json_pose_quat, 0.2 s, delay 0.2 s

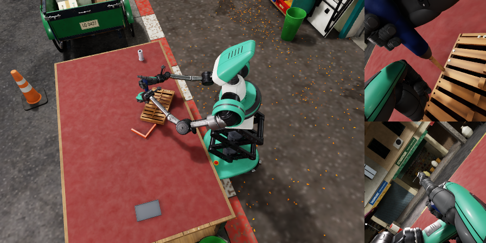R 686 19 225, 13 99 9, 99 -14 7, 0, tips 67 95 80, 22 46 81, 5 40 77, -11 36 71, -29 43 74. L 684 25 63, 0 0 -100, -79 61 0, 0, tips 21 -44 81, 17 -48 125, 7 -43 74, -10 -40 66, -22 -39 59. Base. Camera 129 1146 1579, 13 -55 -83, -98 -21 -2
{"right": {"position": [0.686, 0.019, 0.225], "rotation": [0.466, -0.493, -0.461, -0.572], "gripper": 0.000, "thumb": [0.067, 0.095, 0.080], "index": [0.022, 0.046, 0.081], "middle": [0.005, 0.040, 0.077], "ring": [-0.011, 0.036, 0.071], "little": [-0.029, 0.043, 0.074]}, "left": {"position": [0.684, 0.025, 0.063], "rotation": [0.001, 0.440, -0.898, 0.002], "gripper": 0.000, "thumb": [0.021, -0.044, 0.081], "index": [0.017, -0.048, 0.125], "middle": [0.007, -0.043, 0.074], "ring": [-0.010, -0.040, 0.066], "little": [-0.022, -0.039, 0.059]}, "base": [0.000, 0.000, 0.000]}

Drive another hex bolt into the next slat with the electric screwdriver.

{"right": {"position": [0.685, 0.019, 0.228], "rotation": [0.466, -0.492, -0.461, -0.573], "thumb": [0.065, 0.096, 0.080], "index": [0.022, 0.046, 0.078], "middle": [0.005, 0.041, 0.072], "ring": [-0.011, 0.038, 0.067], "little": [-0.029, 0.043, 0.073]}, "left": {"thumb": [0.021, -0.044, 0.080], "index": [0.017, -0.049, 0.125], "little": [-0.022, -0.039, 0.060]}}
